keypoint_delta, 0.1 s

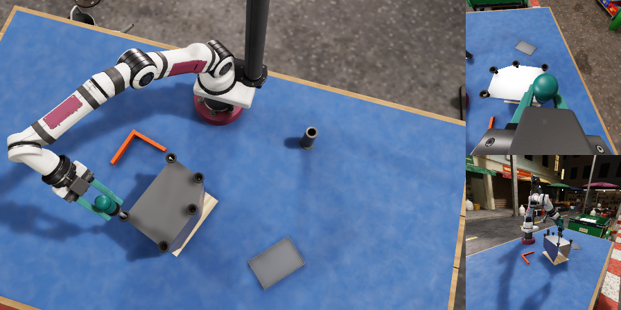R -298 974 176, 53 76 -37, -57 0 -82, 34. Camera 1307, -1 95 30, 100 1 0

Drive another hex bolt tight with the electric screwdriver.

R500493501495500492506500508
